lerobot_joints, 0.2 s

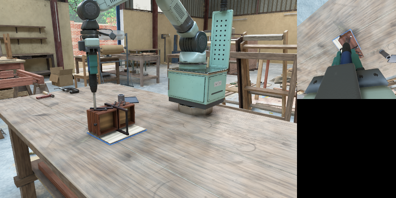R joints -1 44 -15 74 12 63 3, 579 -109 278, 0 0 -100, -32 -95 0, 31. Camera 1030 668 389, -68 -69 -26, -71 70 -1
{"j1.pos": -0.8, "j2.pos": 44.5, "j3.pos": -14.9, "j4.pos": 73.9, "j5.pos": 11.5, "j6.pos": 63.2, "j7.pos": 3.5, "grip.pos": 33}

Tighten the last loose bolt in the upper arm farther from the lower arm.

{"j1.pos": -0.7, "j2.pos": 44.7, "j3.pos": -14.8, "j4.pos": 74.2, "j5.pos": 11.6, "j6.pos": 62.5, "j7.pos": 3.4, "grip.pos": 0}
